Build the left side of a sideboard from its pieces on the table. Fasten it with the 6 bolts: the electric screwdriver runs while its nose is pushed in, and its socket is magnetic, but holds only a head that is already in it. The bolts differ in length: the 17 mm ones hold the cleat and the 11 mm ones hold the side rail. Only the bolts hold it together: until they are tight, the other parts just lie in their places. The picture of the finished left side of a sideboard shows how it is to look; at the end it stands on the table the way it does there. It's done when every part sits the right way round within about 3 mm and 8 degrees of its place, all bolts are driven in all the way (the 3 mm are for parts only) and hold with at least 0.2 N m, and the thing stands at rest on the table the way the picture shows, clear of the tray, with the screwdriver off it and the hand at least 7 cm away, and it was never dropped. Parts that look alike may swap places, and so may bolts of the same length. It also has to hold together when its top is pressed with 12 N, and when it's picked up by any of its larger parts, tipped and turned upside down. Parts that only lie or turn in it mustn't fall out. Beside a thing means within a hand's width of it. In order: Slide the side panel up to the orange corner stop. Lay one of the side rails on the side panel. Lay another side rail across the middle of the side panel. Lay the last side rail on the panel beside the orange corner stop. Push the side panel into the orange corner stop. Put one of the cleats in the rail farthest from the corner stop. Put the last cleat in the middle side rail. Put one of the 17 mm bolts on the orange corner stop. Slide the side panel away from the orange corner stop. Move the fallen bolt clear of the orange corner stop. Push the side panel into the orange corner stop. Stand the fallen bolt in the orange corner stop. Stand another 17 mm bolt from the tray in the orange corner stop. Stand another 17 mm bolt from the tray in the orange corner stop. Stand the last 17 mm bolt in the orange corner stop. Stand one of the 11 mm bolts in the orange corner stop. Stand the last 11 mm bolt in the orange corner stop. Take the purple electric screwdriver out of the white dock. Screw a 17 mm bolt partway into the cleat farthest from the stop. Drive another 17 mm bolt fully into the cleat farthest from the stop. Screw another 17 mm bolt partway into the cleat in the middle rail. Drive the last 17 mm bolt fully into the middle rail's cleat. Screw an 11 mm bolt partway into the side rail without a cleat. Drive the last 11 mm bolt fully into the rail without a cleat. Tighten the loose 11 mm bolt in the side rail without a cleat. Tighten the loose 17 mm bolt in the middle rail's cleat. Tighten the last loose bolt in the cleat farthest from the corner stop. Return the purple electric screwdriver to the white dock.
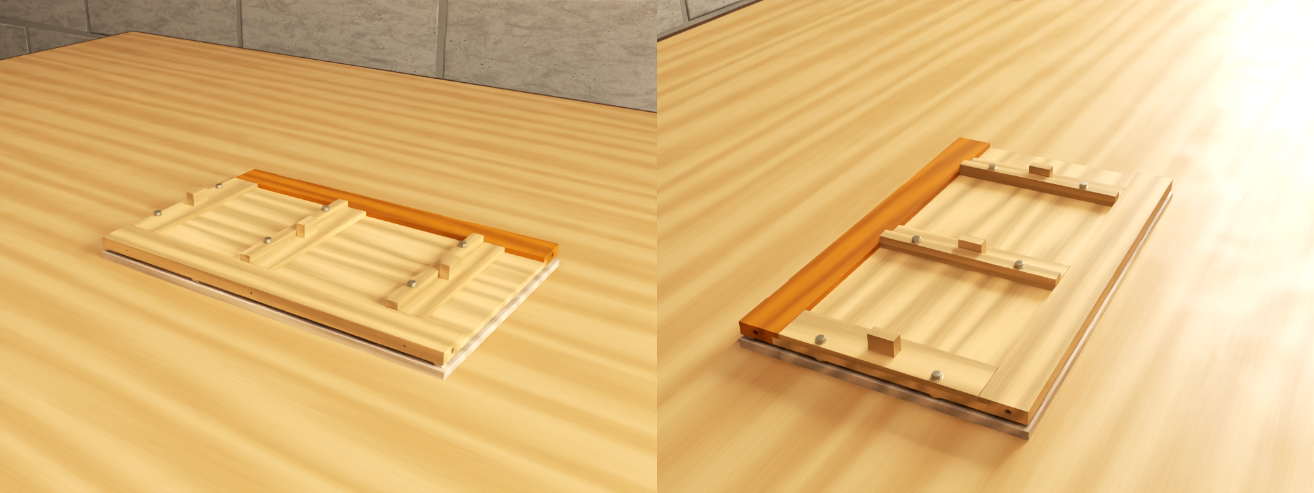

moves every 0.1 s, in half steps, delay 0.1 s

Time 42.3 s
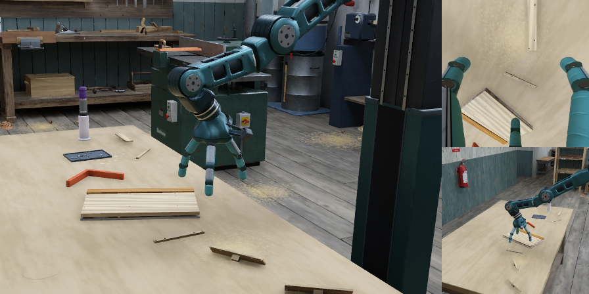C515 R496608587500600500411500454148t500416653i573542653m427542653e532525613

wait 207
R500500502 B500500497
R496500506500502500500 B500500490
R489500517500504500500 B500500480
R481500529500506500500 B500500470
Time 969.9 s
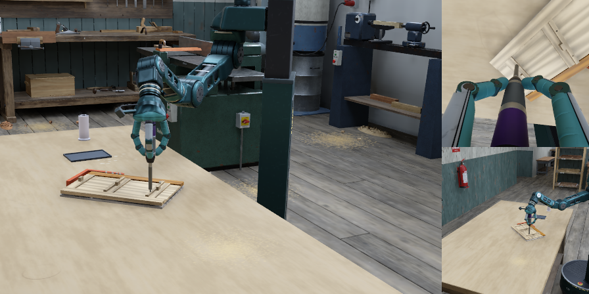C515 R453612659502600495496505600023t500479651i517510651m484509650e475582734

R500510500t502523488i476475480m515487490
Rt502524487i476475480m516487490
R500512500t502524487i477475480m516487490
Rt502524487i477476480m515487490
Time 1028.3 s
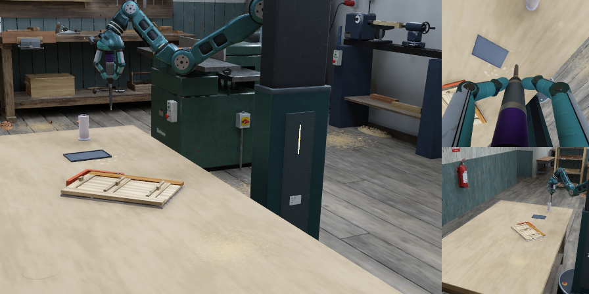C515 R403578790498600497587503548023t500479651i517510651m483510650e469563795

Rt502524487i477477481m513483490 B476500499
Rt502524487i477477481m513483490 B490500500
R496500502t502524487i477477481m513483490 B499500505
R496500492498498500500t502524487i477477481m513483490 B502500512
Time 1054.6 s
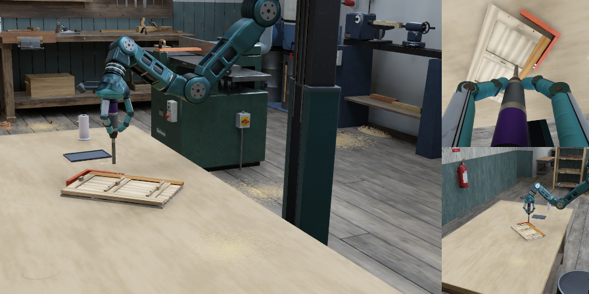C515 R423603689501600496530504595023t500480651i517510651m483510650e480578730

R519514565t502524486i477477481m513483490
R514510545t502524486i477477481m513483490
R509506528t502524486i477477481m513483490
R505502512t502524486i477477481m513483490
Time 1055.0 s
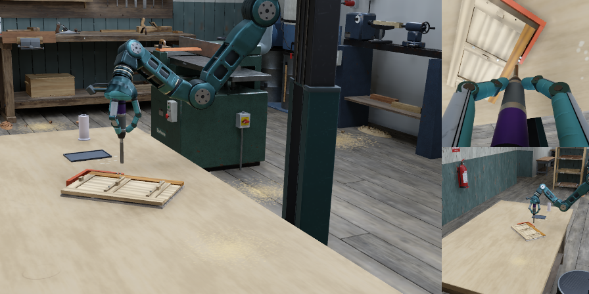C515 R426606701501600496530504595023t500480651i517510651m483510650e484584738

R502500504t502524486i477477481m513483490
Rt502524486i477477481m513483490
Rt502524486i477477481m513483490
Rt502524486i477477481m513483490
Rt502524486i477477481m513483490
Rt502524486i477477481m513483490
Rt502524486i477477481m513483490
Rt502524486i477477481m513483490
Rt502524486i477477481m513483490
Rt502524486i477477481m513483490
Rt502524486i477477481m513483490
Rt502524486i477477481m513483490
Rt502524486i477477481m513483490
Rt502524486i477477481m513483490
Rt502524486i477477481m513483490
Rt502524486i477477481m513483490
Rt502524486i477477481m513483490
Rt502524486i477477481m513483490
Rt502524486i477477481m513483490
Rt502524486i477477481m513483490
Rt502524486i477477481m513483490
Rt502524486i477477481m513483490
Rt502524486i477477481m513483490
Rt502524486i477477481m513483490
Rt502524486i477477481m513483490
Rt502524486i477477481m513483490
Rt502524486i477477481m513483490
Rt502524486i477477481m513483490
Rt502524486i477477481m513483490
Rt502524486i477477481m513483490
Rt502524486i477477481m513483490
Rt502524487i477477482m513483490
Rt502524487i477477482m513483490
Rt502524486i477477481m513483490
Rt502524486i477477481m513483490
Rt502524486i477477481m513483490
Rt502524486i477477481m513483490
Rt502524486i477477481m513483490
Rt502524486i477477481m513483490
R500502500t502524486i477477481m513483489
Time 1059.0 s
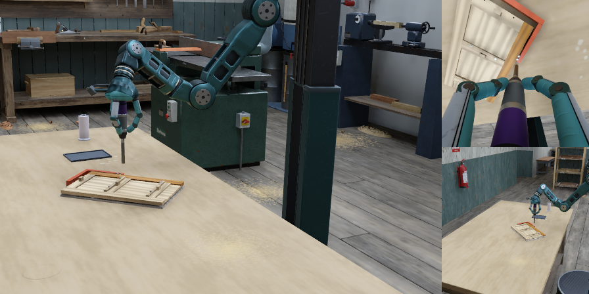C515 R427606702501600496530503595023t500480651i517510651m483510650e485584738

R496512500500500502500t502524486i477477481m513483489
R492522500t502524487i477477481m513483490
R490530498t502524487i477477481m513483490
R490532498t502524486i477477481m513483490
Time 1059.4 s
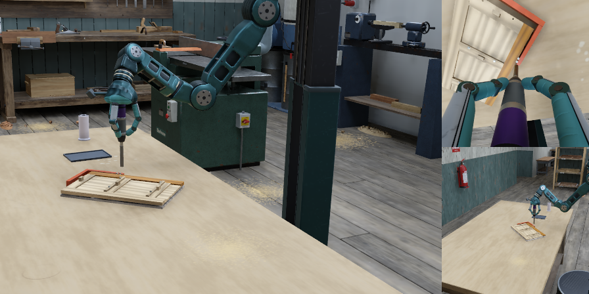C515 R425610702501600496530503595022t500480651i517510651m483510650e485585738

R496528498t502524486i477477481m513483490
R500522500t502524486i477477481m513483490
R502518502t502524486i477477481m513483490
R502520502t502523487i477477481m513483490
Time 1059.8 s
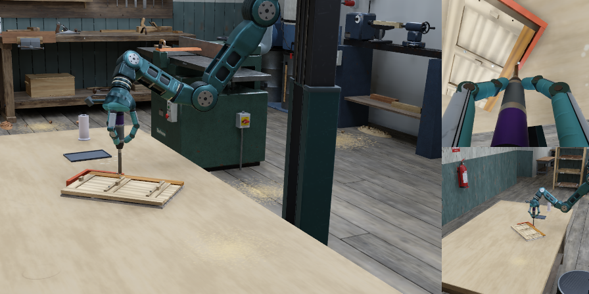C515 R424615702500600496530504595022t500480651i517510650m483510650e486585739

R502522502t502522487i477477481m513483490
R502520502t502523487i477477481m513483490
Rt502523487i477477481m513483490
R502514500t502523487i478477481m513483490
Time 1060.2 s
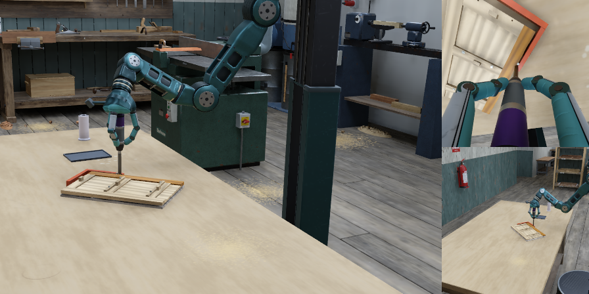C515 R424616702499600496530504595022t500480651i517510650m483510650e487586739

R502510500t502522488i477477482m513483491
R502502500t502523488i478477482m513483491
R502488500t502523487i478477481m513483490
R504474500t502523487i478477481m513483490
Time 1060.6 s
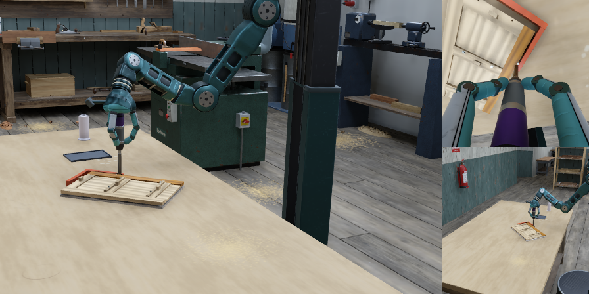C515 R424615702500600496530504595022t500480651i517510650m483510650e487586739

R506462502t502524487i478477482m513483490
R506454502t502524487i478477482m513483490
R508458504t502524487i478477482m513483490
R508470502t502524487i477477482m513483490
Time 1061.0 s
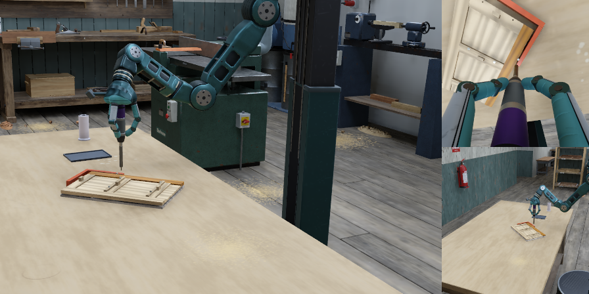C515 R425608702500600496530504595023t500480651i517510650m483510650e485585739

Rt502524487i477477482m513483490
Rt502524486i477477481m513483490
Rt502524486i477477481m513483490
Rt502524486i477477481m513483490
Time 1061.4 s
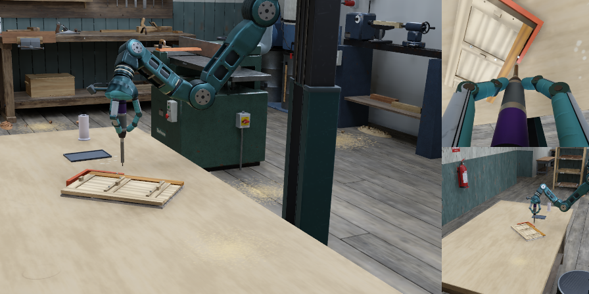C515 R426606702500600496530504595023t500480651i517510651m483510650e484584738

Rt502524486i477477481m513483490
Rt502524486i477477481m513483490
Rt502524486i477477481m513483490
Rt502524486i477477481m513483490
Rt502524486i477477481m513483490
Rt502524486i477477481m513483490
Rt502524486i477477481m513483490
Rt502524486i477477481m513483490
Rt502524486i477477481m513483490
Rt502524486i477477481m513483490
R498498500t502524486i477477481m513483490
R492496496t502524486i477477481m513483490
R482496493t502524486i477477481m513483490
R461496486t502524486i477477481m513483490
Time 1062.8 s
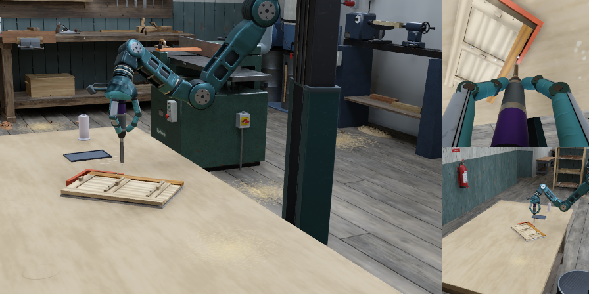C515 R426606702500600496530504595023t500480651i517510651m483510650e484583738

R443498481t502524486i477477481m513483490
R431500475t502524486i477477481m513483490
R423502474t502524487i477477481m513483490
R429508477t502524486i477477481m513483490
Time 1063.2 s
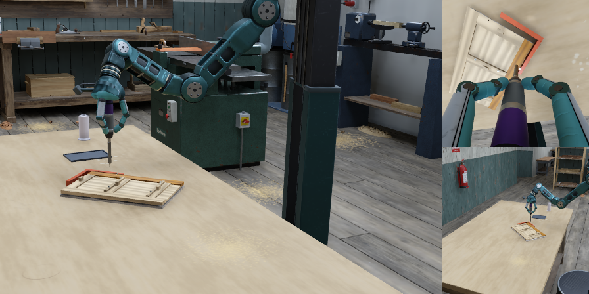C515 R415606698501600496530503595023t500480651i517510651m483510650e476577735

R439514483t502524486i477477481m513483490
R457516488t502524486i477477481m513483490
R474512493t502524486i477477481m513483490
R490508498t502524486i477477481m513483490
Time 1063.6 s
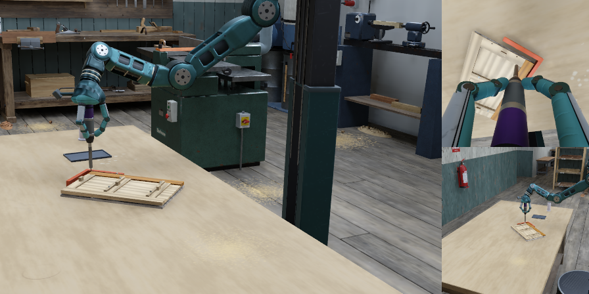C515 R402609694501600496530503595023t500480651i517510651m483510650e468567733

Rt502524486i477477481m513483490
R500498500500500502500t502524487i477477481m513483490
Rt502524487i477477481m513483490
Rt502524486i477477481m513483490
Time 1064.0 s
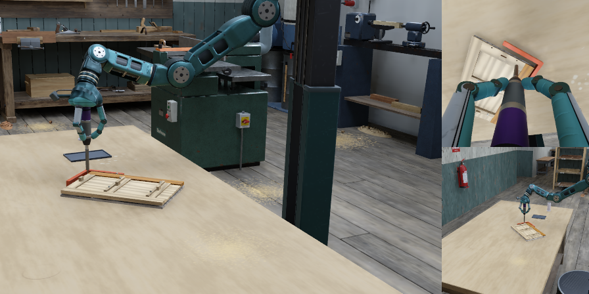C515 R400610694500600496530503595023t500480651i517510651m483510650e467566733

Rt502524486i477477481m513483490
Rt502524486i477477481m513483490
Rt502524486i477477481m513483490
Rt502524487i477477481m513483490
Rt502524487i477477481m513483490
Rt502524486i477477481m513483490
Rt502524486i477477481m513483490
Rt502524486i477477481m513483490
Rt502524487i477477481m513483490
Rt502524487i477477481m513483490
Rt502524487i477477481m513483490
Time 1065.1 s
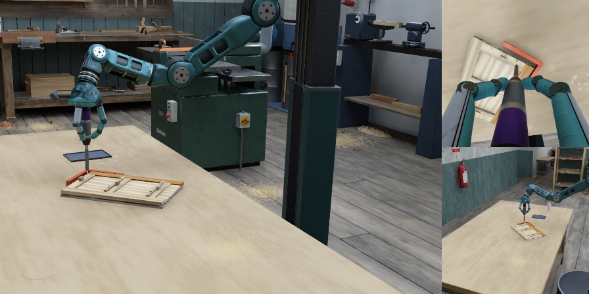C515 R400610694500600496530503595023t500480651i517510651m483510650e467566733

Rt502524486i477477481m513483490
Rt502524486i477477481m513483490
Rt502524486i477477481m513483490
Rt502524487i477477481m513483490
Rt502524487i477477481m513483490
Rt502524487i477477481m513483490
Rt502524486i477477481m513483490
Rt502524486i477477481m513483490
Rt502524487i477477481m513483490
Rt502524487i477477481m513483490
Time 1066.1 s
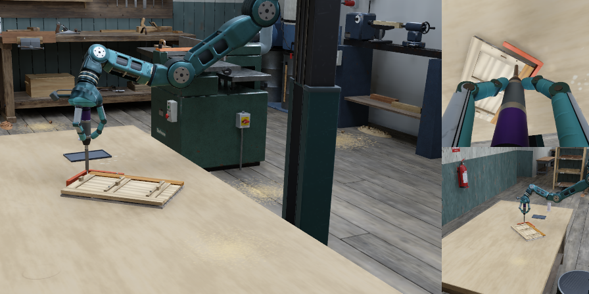C515 R400610694500600496530503595023t500480651i517510651m483510650e467566733

Rt502524487i477477481m513483490
Rt502524487i477477481m513483490
Rt502524486i477477481m513483490
Rt502524486i477477481m513483490
Rt502524487i477477481m513483490
Rt502524487i477477481m513483490
Rt502524487i477477481m513483490
Rt502524487i477477481m513483490
Rt502524487i477477481m513483490
Rt502524487i477477481m513483490
Rt502524487i477477481m513483490
Rt502524487i477477481m513483490
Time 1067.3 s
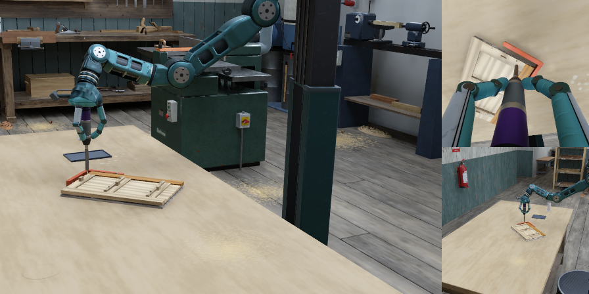C515 R400610694500600496530503595023t500480651i517510651m483510650e467566733

Rt502524487i477477481m513483490
R498500500t502524487i477477481m513483490
R494504498t502524487i477477481m513483490
R490508498t502524487i477477481m513483490
R490510498t502524487i477477481m513483490
R494510500t502524487i477477481m513483490
